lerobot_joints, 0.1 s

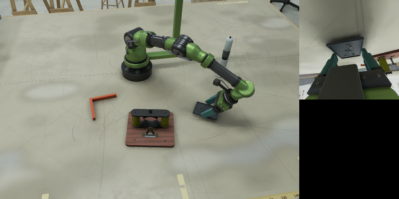R joints -33 68 26 53 -74 128 -48, 346 288 785, -32 -52 -79, 85 -52 0, 78. Camera 1078 -95 1652, -69 11 -72, 15 99 0
{"j1.pos": -32.7, "j2.pos": 67.9, "j3.pos": 26.0, "j4.pos": 52.9, "j5.pos": -74.2, "j6.pos": 128.0, "j7.pos": -48.3, "grip.pos": 83}

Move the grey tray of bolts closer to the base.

{"j1.pos": -32.8, "j2.pos": 68.0, "j3.pos": 25.8, "j4.pos": 52.7, "j5.pos": -74.3, "j6.pos": 128.2, "j7.pos": -48.5, "grip.pos": 72}
